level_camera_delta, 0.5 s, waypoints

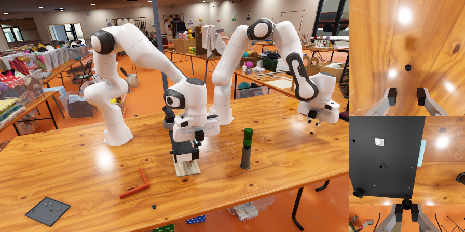R 62 482 715, -1 100 0, 97 1 24, 13. L 767 576 996, -3 100 -1, 48 1 -88, 32. Camera 651, -3 43 90, 100 7 0

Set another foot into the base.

R500500500500500500496 L503504499501500497500
